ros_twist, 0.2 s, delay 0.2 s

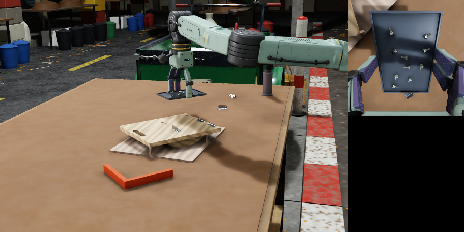R 817 -118 91, 0 0 -100, 68 -73 0, 96. Base. Camera 385 1470 483, 27 -92 -28, -96 -27 -2

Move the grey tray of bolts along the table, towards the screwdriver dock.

twist: {linear: {x: 0.000, y: 0.000, z: 0.000}, angular: {x: 0.00, y: 0.00, z: 0.00}}
gripper: {position: 0.084}
cmd_vel: {linear: {x: 0.000, y: -0.068}, angular: {z: 0.00}}
